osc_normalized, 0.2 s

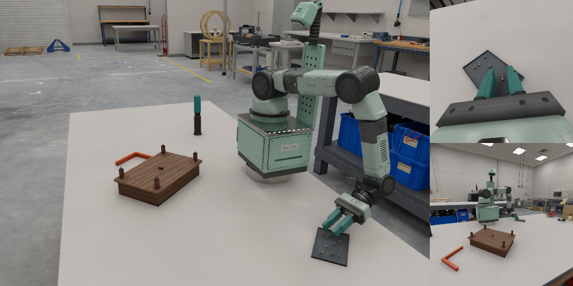R 31 444 32, 87 15 -47, 17 -99 0, 28. Camera 673 1123 659, -33 -87 -37, -94 35 1

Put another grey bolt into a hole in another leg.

[0.001, 0.000, -0.029, 0.001, 0.000, -0.009, 0.76]
